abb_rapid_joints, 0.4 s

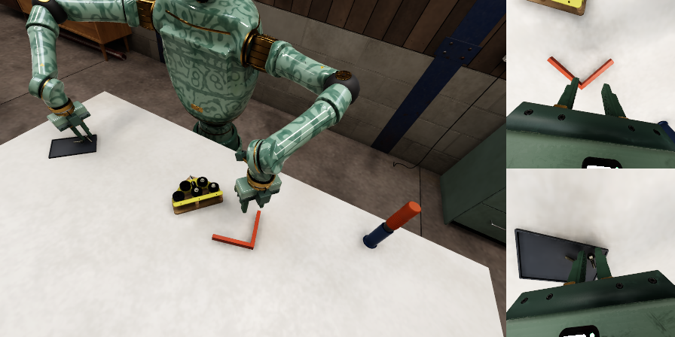R joints 106 49 -123 95 -99 72 121, 488 -285 20, -12 9 -99, -97 20 14, 18. L joints 125 67 -126 95 -108 89 -133, 497 435 133, 0 0 -100, -76 65 0, 43. Torso joints 252. Base. Camera 852 522 711, -63 -19 -75, -44 89 14
T_ROB_R: MoveAbsJ [105.5,48.6,-123.3,94.6,-99.5,72.0,121.4], vmax, fine, tool0;
T_ROB_R: g_MoveTo 17.5;
T_ROB_L: MoveAbsJ [125.0,67.2,-126.4,94.7,-108.2,89.3,-133.4], vmax, fine, tool0;
T_ROB_L: g_MoveTo 42.9;
Set_torso [252.3];
Set_base [0.0,0.0,0.0];

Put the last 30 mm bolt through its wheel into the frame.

T_ROB_R: MoveAbsJ [105.6,48.6,-123.3,94.6,-99.5,72.1,121.3], vmax, fine, tool0;
T_ROB_R: g_MoveTo 0.0;
T_ROB_L: MoveAbsJ [125.0,67.3,-126.3,94.7,-108.1,89.2,-133.4], vmax, fine, tool0;
